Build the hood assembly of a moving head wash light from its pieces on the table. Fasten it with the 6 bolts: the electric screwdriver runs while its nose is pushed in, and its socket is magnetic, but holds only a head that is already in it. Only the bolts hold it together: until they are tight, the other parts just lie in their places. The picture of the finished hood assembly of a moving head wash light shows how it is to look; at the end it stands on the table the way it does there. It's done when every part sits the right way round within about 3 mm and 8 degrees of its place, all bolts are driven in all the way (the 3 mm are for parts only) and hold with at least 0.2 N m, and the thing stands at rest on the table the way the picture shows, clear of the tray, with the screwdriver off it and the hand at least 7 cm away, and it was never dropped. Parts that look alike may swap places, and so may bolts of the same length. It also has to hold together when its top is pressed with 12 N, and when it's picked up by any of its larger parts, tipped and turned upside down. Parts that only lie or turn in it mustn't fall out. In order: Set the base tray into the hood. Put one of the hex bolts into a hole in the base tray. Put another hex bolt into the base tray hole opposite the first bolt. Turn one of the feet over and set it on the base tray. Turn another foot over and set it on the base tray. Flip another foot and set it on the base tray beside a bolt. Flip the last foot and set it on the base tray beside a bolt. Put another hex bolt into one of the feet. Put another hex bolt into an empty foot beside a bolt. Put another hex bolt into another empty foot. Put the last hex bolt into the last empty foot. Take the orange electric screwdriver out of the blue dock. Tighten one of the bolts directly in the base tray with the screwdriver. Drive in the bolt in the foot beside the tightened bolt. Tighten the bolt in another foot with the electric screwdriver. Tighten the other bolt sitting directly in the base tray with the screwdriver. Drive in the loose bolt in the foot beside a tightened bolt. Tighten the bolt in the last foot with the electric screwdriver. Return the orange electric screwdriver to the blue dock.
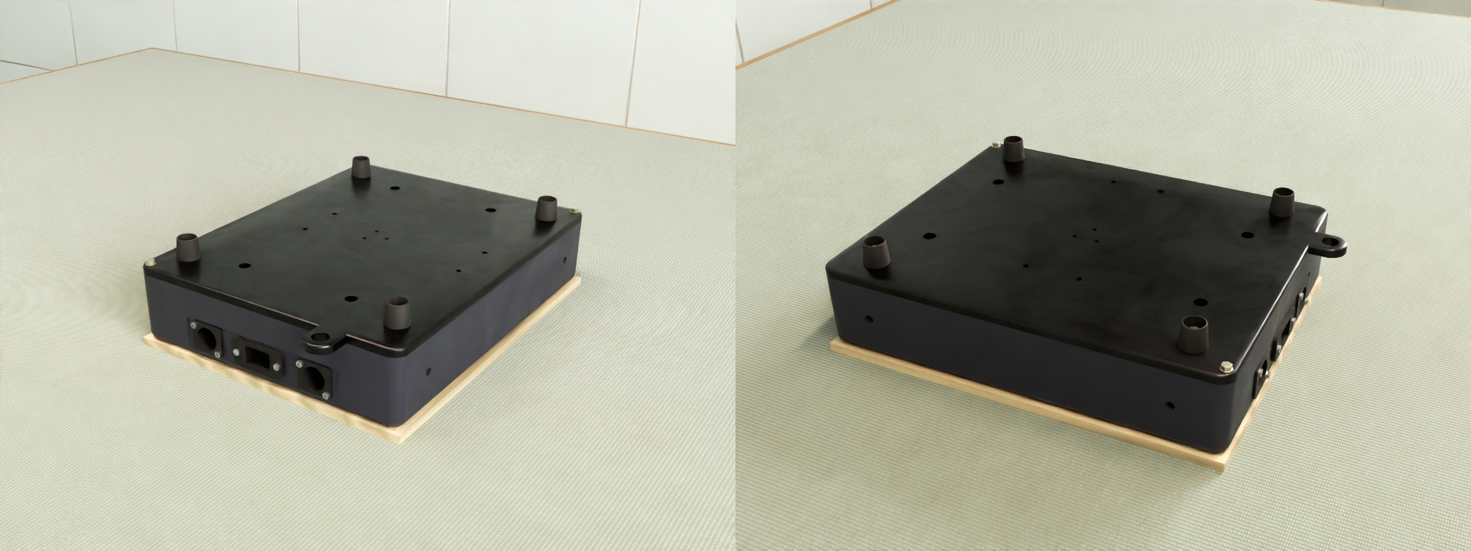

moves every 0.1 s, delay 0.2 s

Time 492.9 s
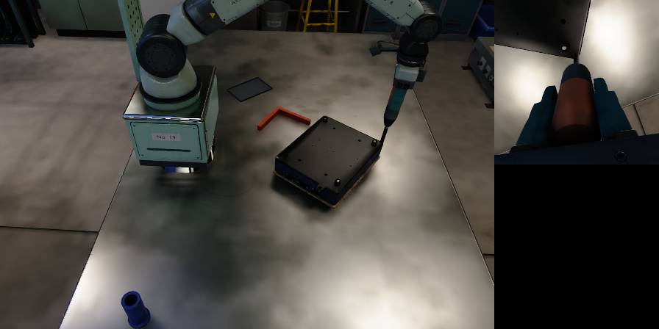C545 R599658463499600501533499594037e525565465

R500503500
hold
hold
hold
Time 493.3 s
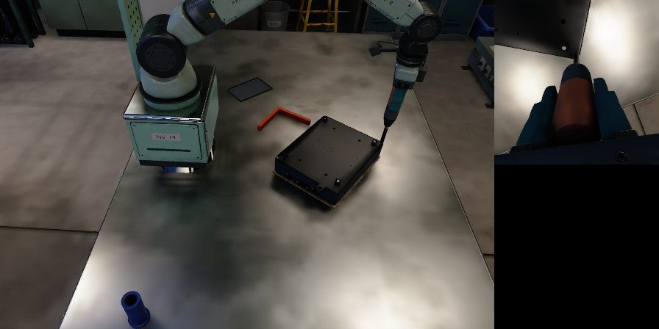C545 R599658463500600501533499594037e525565465

hold
R500503500
hold
hold
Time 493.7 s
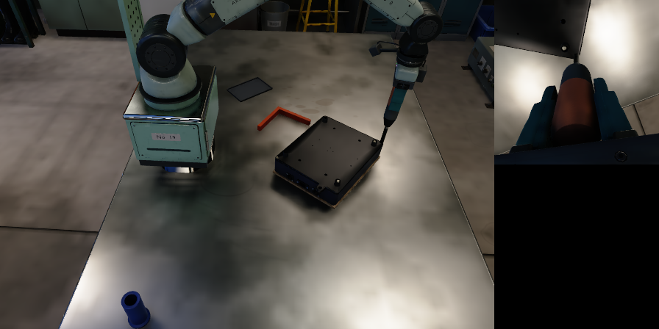C545 R599658463500600501533499594037e525565465

hold
hold
R500502500
hold
R500501500
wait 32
R499501500
R499496500
R499490500
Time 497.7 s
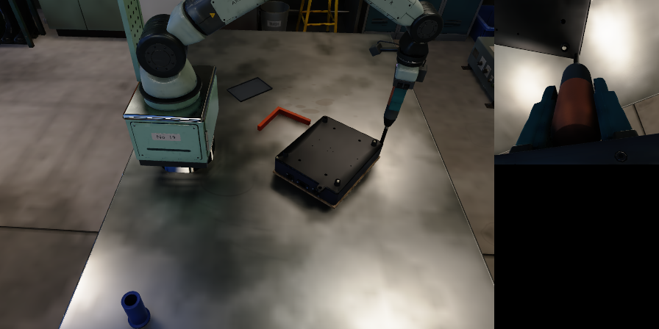C545 R599658463500600501533499594037e525565465

R498482499
R496473498499500501500
R493473497
R489476497
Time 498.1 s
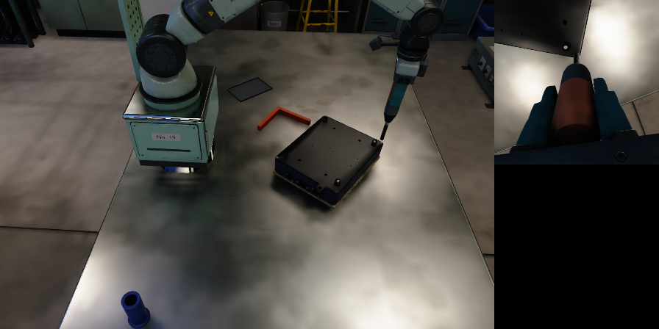C545 R598653463499600501533499594037e524563465

R488481496
R490486497
R494492498
R498496499
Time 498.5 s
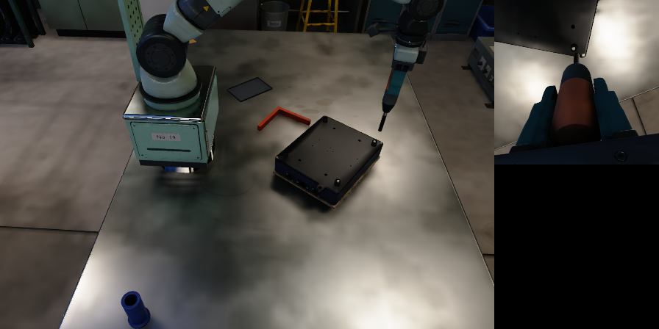C545 R593643462499600500533500594037e517555465

hold
hold
R500499500
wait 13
R500501499
R500504499
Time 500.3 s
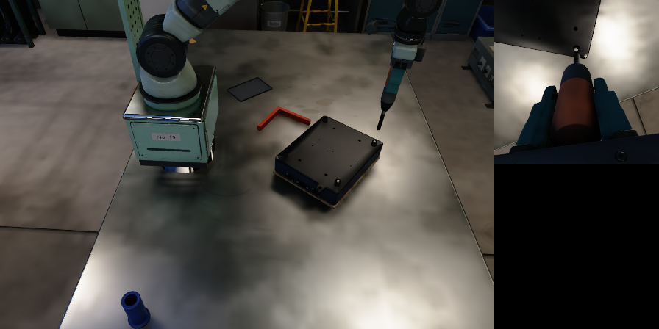C545 R593643461499600500533500594037e517554465

R499508499
R500510500
R500510500
R500510500
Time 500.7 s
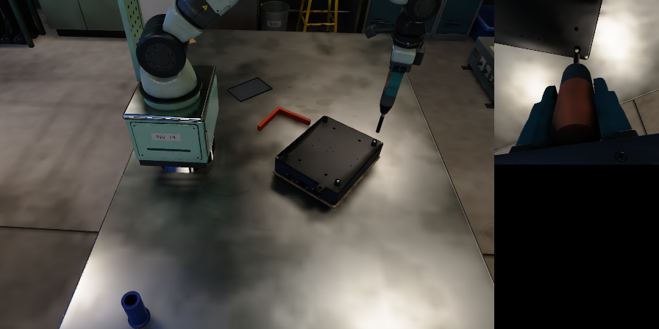C545 R592646461499600500533500594037e518555464

R500510500
R500509500
R500507500
R500505500
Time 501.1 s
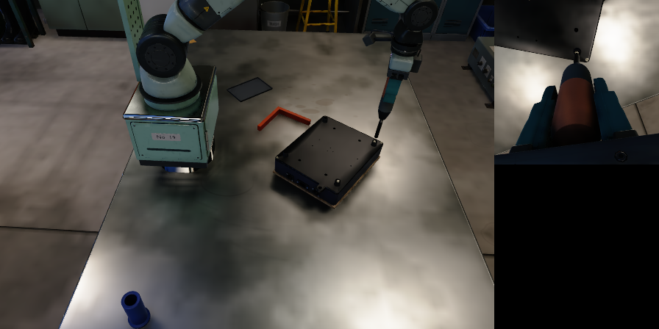C545 R592651461499600500533500594037e519557464

R500502500
hold
hold
hold
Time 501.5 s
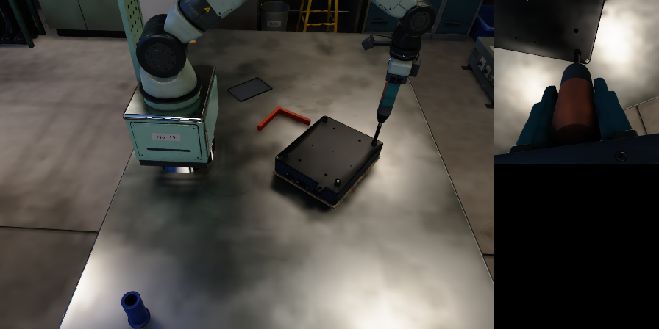C545 R592653461499600500533500594037e520558464

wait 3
R500499500
R500500500
R500502500
R499502500
R499501500
R501500500
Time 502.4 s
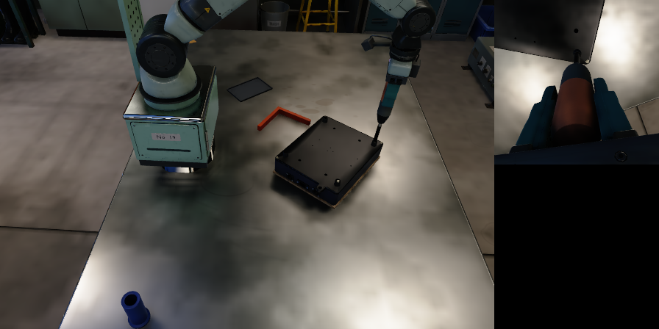C545 R592654461499600500533500594037e520558464

R501501501
hold
R501501501
hold
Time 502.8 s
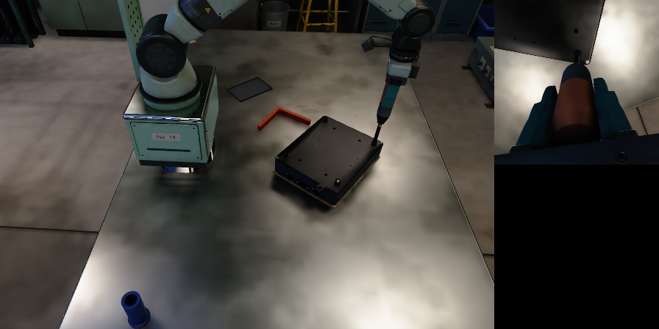C545 R592654461499600500533501594037e520558465

R500502500500500500500
R500501500
R500502500
hold
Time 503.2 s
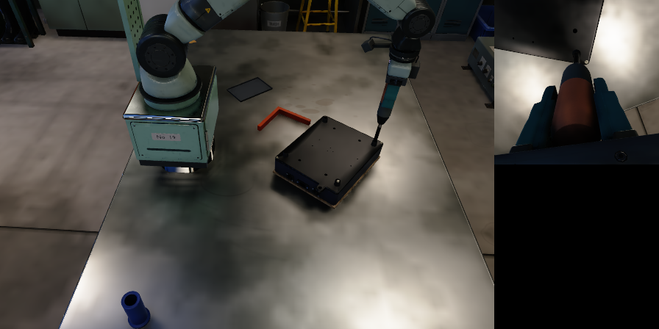C545 R593655461499600500533500594037e520559465

hold
hold
hold
hold
R500499500
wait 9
R500501500
R500503500
hold
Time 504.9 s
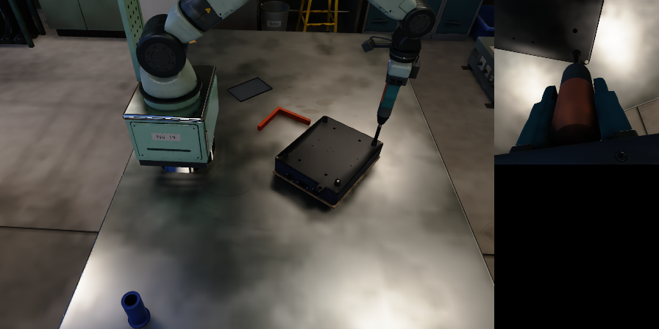C545 R593655461499600500533500594037e521559465

R499504500
hold
hold
R500503500
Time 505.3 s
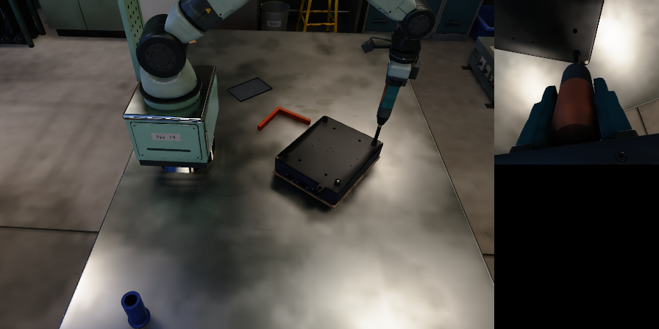C545 R593655461499600500533500594037e521559465

hold
hold
hold
R500504500
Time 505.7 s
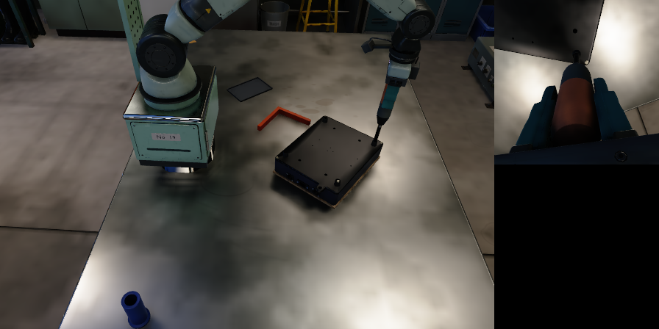C545 R593655461499600500533500594037e521559465

hold
hold
hold
hold
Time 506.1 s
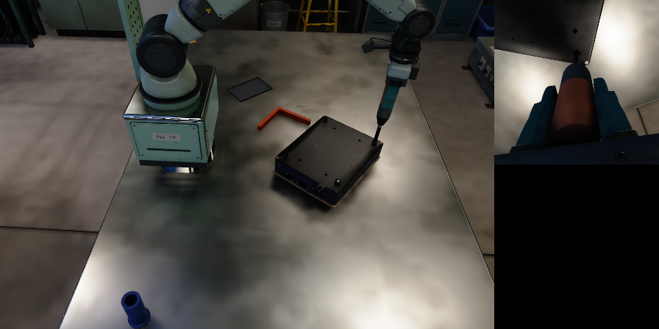C545 R593655461499600500533500594037e521559465

hold
hold
R499504500
hold
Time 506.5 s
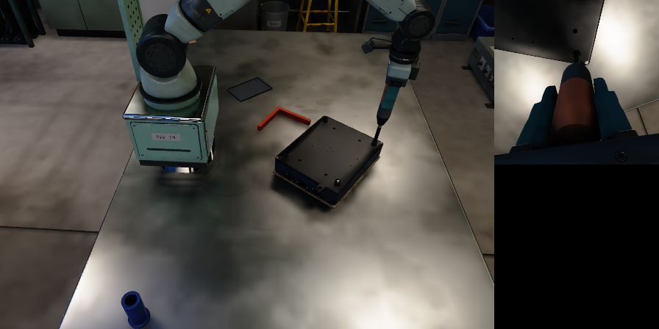C545 R593656461499600500533500594037e521559465

hold
hold
hold
hold
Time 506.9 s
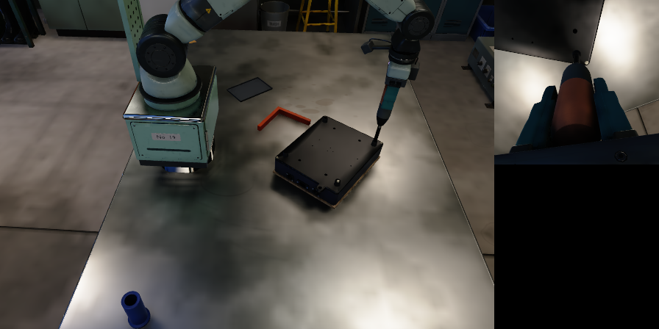C545 R593656461499600500533500594037e521559465

hold
hold
R500504500
hold
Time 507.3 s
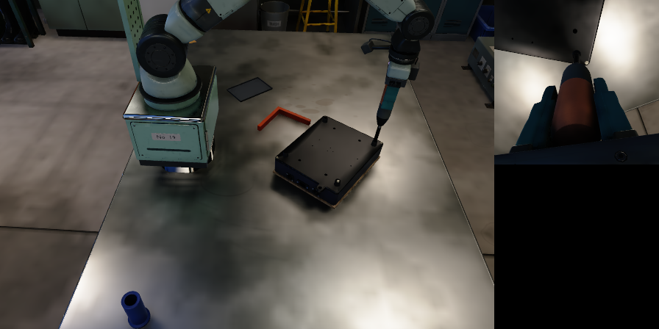C545 R593656461499600500533500594037e521559465

hold
hold
hold
hold
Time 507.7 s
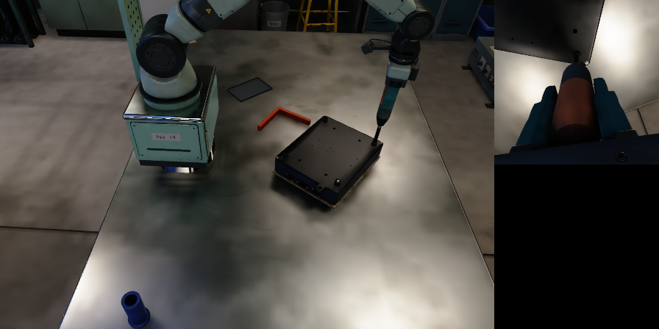C545 R593656461499600500533500594037e521560465

hold
hold
hold
R499504500
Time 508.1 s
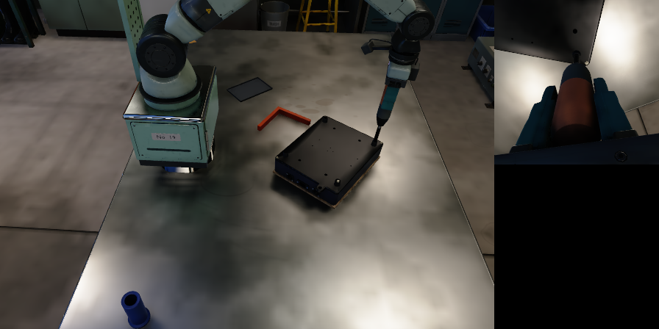C545 R593656461499600500533500594037e521560465

hold
hold
R500503500
hold
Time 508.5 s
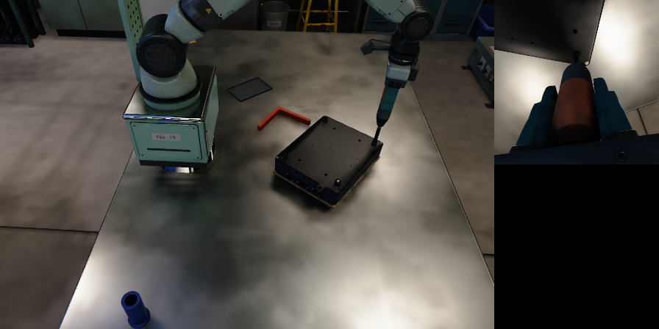C545 R593656461499600500533500594037e521559465

hold
hold
hold
R500504500
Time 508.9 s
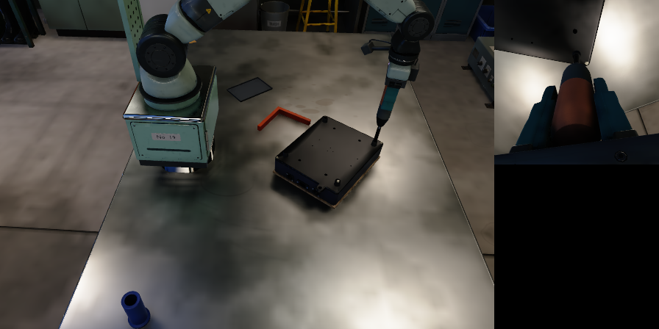C545 R593656461499600500533500594037e521560465

hold
R500502500
hold
R499501500
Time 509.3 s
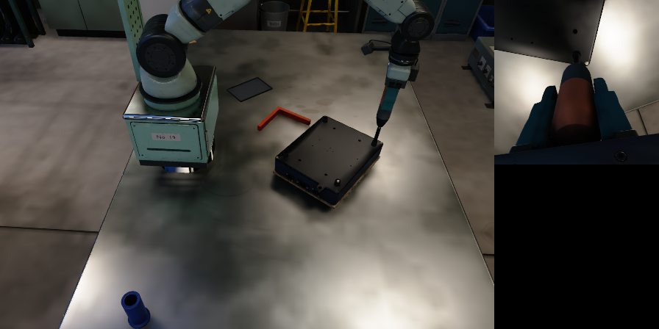C545 R593657461499600500533500594037e521560465

hold
hold
R500502500
hold
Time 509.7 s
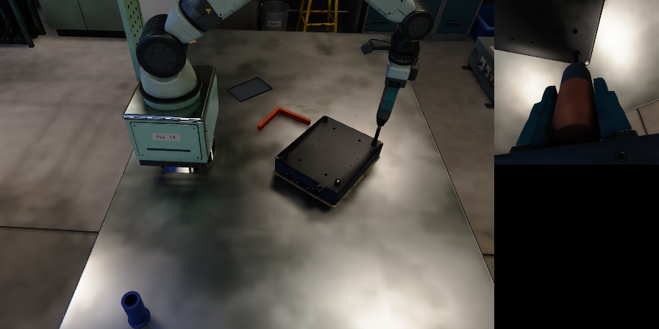C545 R593656461499600500533500594037e521559465

hold
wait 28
R500500500
R499492499
R496484496
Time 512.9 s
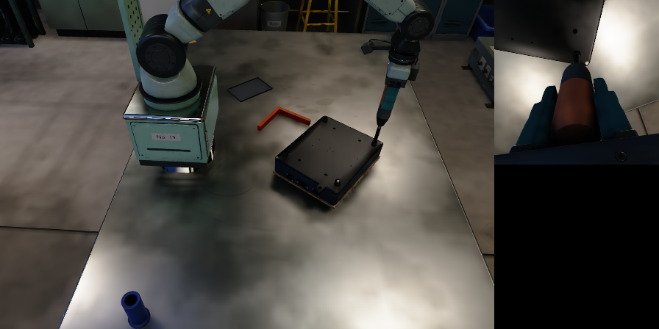C545 R593656461499600500533500594037e521559465

R489476487
R481476477499500501500
R474480469
R469484465
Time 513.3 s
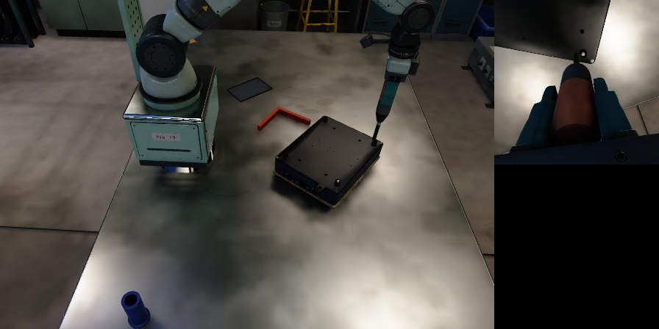C545 R589649458499600500533501594037e518555464

R468488462
R467490461
R468494463500500500500
R470496465
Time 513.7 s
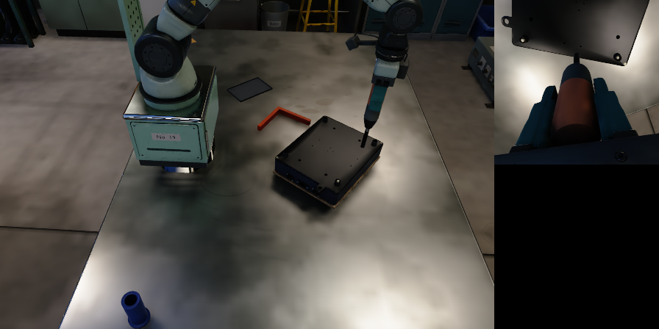C545 R576643442499600500533501594037e508545457

R473498468
R477499473
R481500478
R486500485
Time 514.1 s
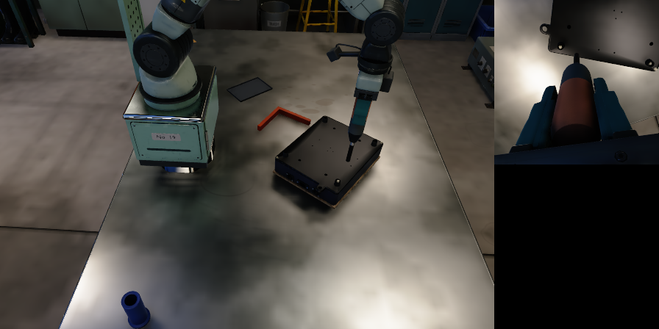C545 R563642427499600500533501594037e500540451

R493499493
hold
hold
hold
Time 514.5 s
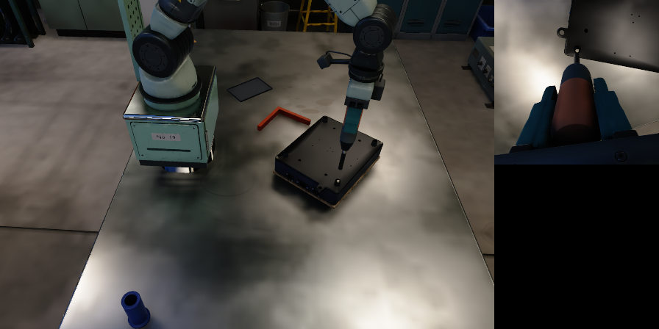C545 R558643422499600500533501594037e496538448

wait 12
R501500500
R501503500
R502506500
R501508500
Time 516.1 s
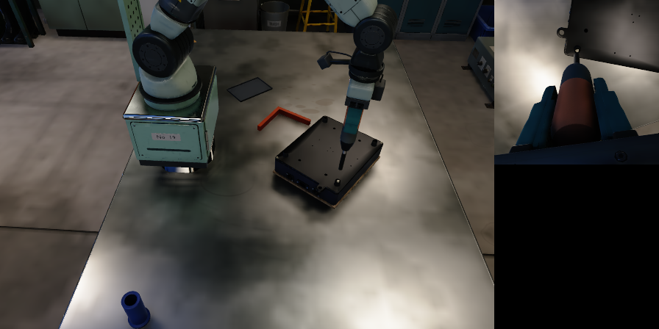C545 R558643422499600500533501594037e497539448

R500509500
R500511500
R500511500
R500509500
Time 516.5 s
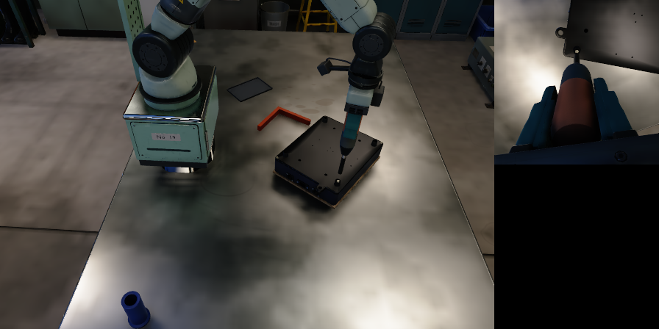C545 R559647422499600500533501594037e499540448

R500508500
R500506500
R500504500
hold
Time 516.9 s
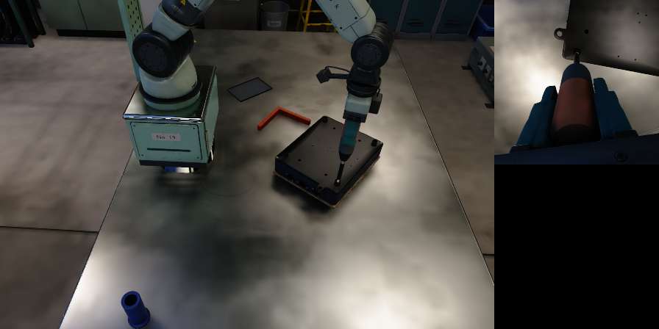C545 R559652422499600500533501594037e501542447

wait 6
R500499500
R500501500
R499502500
R499502500
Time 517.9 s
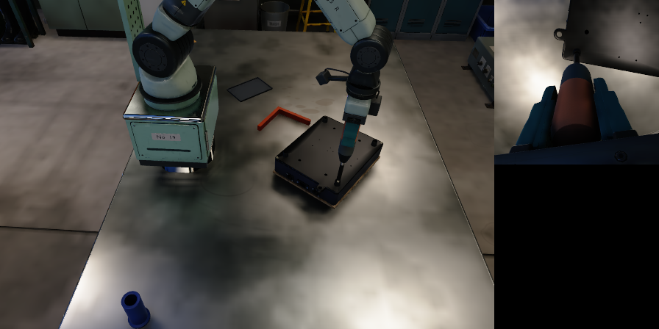C545 R559653422499600500533501594037e502542447

R500501500
hold
R500500501
R499501501
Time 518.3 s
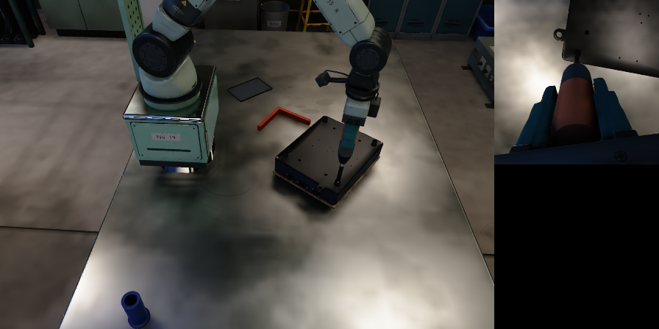C545 R559654422499600500533501594037e502542446

hold
R499502500
hold
R499503501
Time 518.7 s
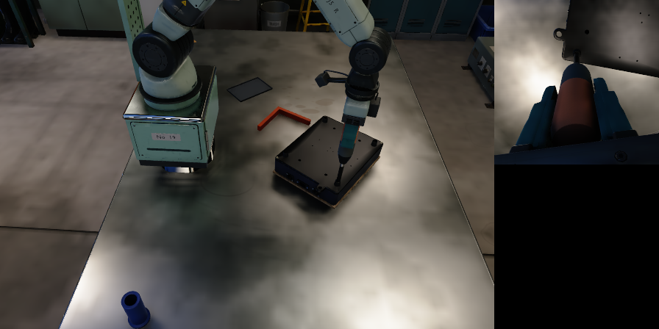C545 R559654422500600499533501594037e502542447

R499503501500500501500
hold
hold
hold
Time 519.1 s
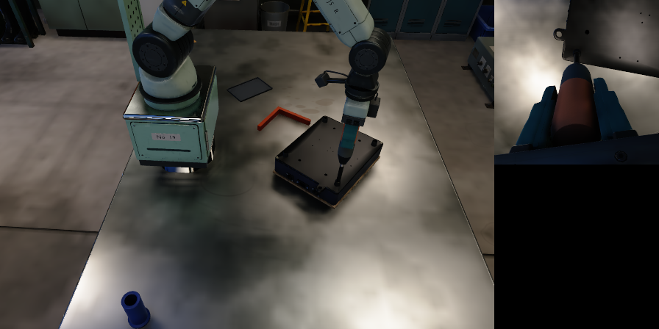C545 R559654422500600499533502594037e502542447

hold
R499501500
R499500500
hold
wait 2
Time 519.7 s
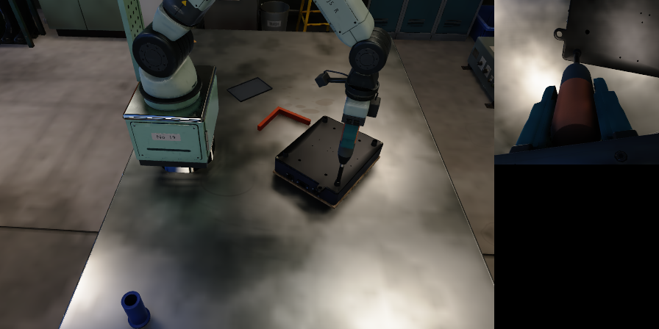C545 R559654422500600499533501594037e502542447

hold
hold
hold
hold
hold
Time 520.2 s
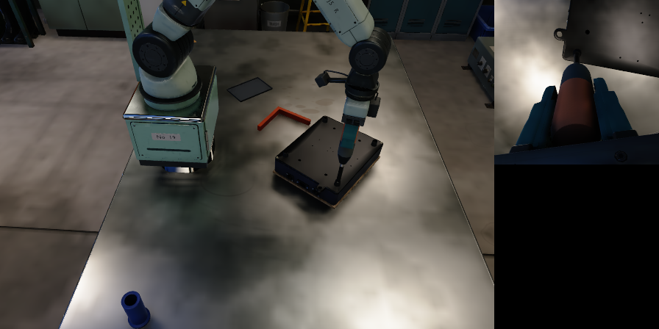C545 R559654422500600499533501594037e502542447

R500502500
R500503500500500500500
R499503500
hold
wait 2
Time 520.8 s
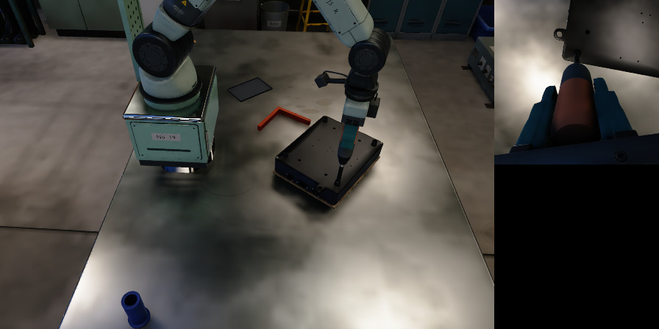C545 R559655422500600499533501594037e502542447

hold
hold
R500500500
R500499500
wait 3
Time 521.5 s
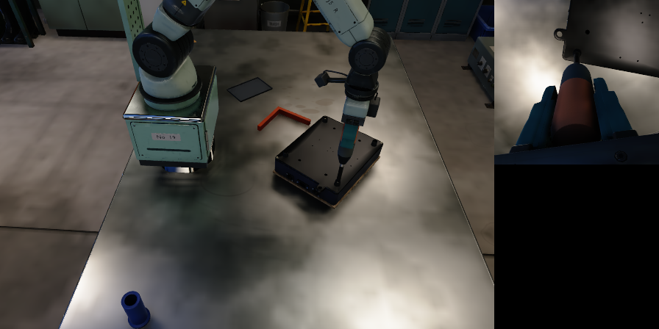C545 R559654422500600499533501594037e502542447

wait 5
R500499500
R499496500
R500493500
R501489500
R500485500
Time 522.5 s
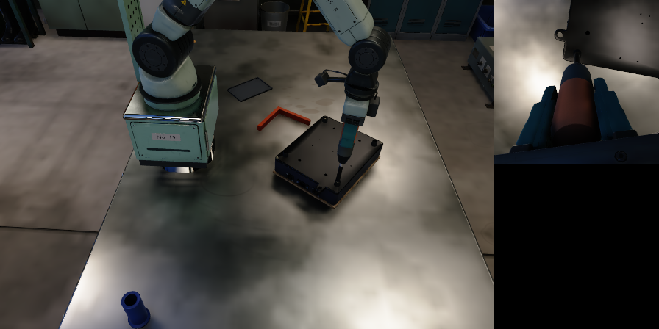C545 R558653422499600499533501594037e501542447

R500483499
R500483499
R501485500
R500487500
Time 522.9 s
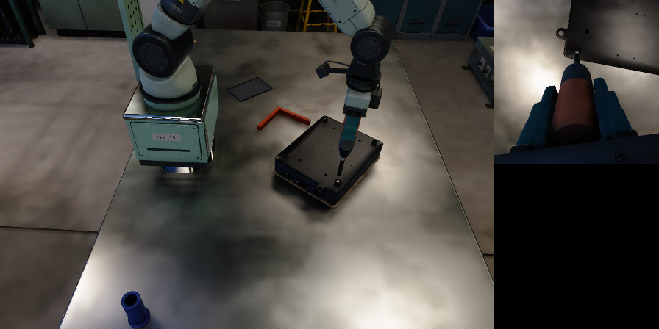C545 R558647422500600499533501594037e498539448

R500491500
R500495500
hold
hold
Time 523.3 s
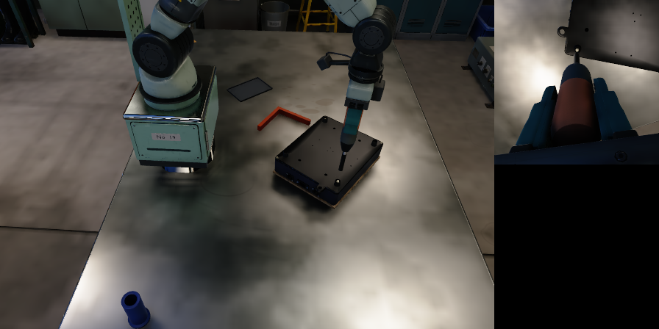C545 R558643422499600499533501594037e497538449

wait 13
R500501500
R500504500
R500507500
R500509500
R500510500
